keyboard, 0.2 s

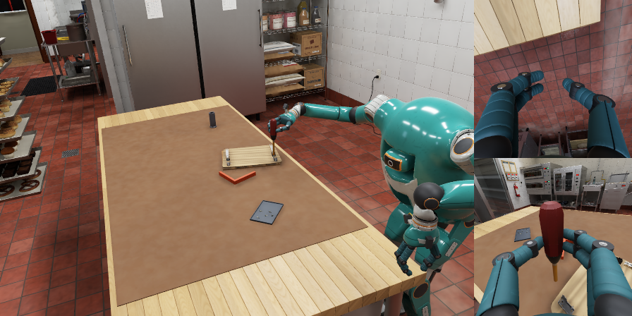R 132 708 1697, -64 14 -75, -76 0 65, 24, tips 0 -21 145, 12 21 146, -12 21 146. L 444 776 793, 0 100 0, 100 0 6, 29, tips 0 24 145, 12 -22 146, -12 -23 146. Base. Camera 1669, -3 45 89, 100 7 0

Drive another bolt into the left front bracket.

R> d4 f2 w21 e3 x15
